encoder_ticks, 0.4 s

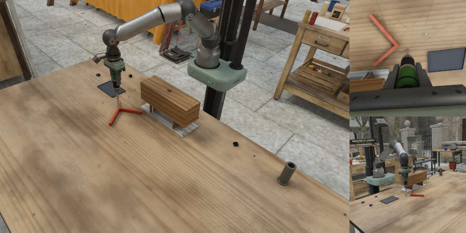R joints -13 48 -38 74 29 69 -27, 656 -98 916, 0 0 -100, 0 -100 0, 33. Torso joints 456. Base. Camera 1251 849 1620, -57 -51 -65, -70 71 6
1905,2590,1614,2884,2381,2830,1741,33,456,0,0,2048

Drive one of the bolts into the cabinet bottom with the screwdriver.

1912,2576,1627,2878,2362,2839,1753,0,457,0,0,2048
